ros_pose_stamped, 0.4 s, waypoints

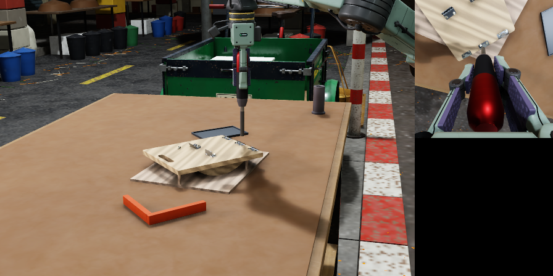R 701 89 212, -1 0 -100, 30 -95 0, 29. Base. Camera 386 1511 483, 27 -92 -28, -96 -27 -2
pose: {position: {x: 0.7012, y: 0.0890, z: 0.2124}, orientation: {x: 0.988, y: 0.154, z: -0.003, w: 0.000}}
gripper: {position: 0.0294}
base: {forward: 0.0000, left: 0.0000, turn_left: 0.000}

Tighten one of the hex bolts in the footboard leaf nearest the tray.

pose: {position: {x: 0.7010, y: 0.0890, z: 0.2134}, orientation: {x: 0.988, y: 0.154, z: -0.003, w: 0.000}}
gripper: {position: 0.0147}
